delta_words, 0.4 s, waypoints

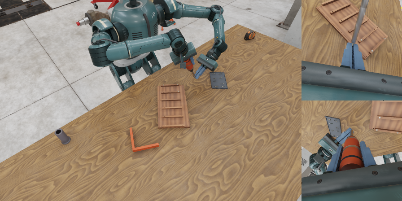R 148 596 728, 37 88 29, -90 42 -13, 36. L 212 730 780, -64 58 -50, -62 0 79, 2. Base. Camera 851, -5 76 64, 100 7 0

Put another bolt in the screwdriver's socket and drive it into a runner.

R down 1 tipnear 12 ccw 30 tipright 11 close 36 L up 1 tipaway 0 close 1 B500500500
